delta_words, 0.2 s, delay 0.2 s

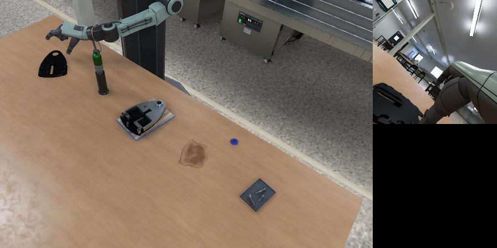R -542 909 1200, -71 70 8, -70 -71 -3, 62, tips 19 -1 150, 20 107 150, 8 52 90, -14 48 79. Base. Camera 998, 6 77 63, 100 -7 0

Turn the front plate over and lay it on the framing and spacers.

R left 5 down 4 near 12 tipaway 10 cw 1 tipright 13 close 16t501509498i502484483m500500500r500500499 B500500500
